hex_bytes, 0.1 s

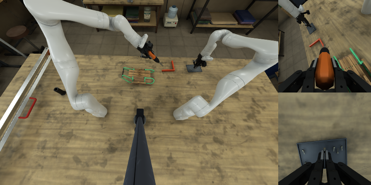R 579 757 625, -1 99 -11, -100 -1 6, 2. L 93 551 575, 68 73 -1, -42 38 -83, 33. Camera 803, 0 91 41, 100 0 0

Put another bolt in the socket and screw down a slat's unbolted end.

86C8EB7D97BE8AE93AFEE7FF8007FF800800800BA9
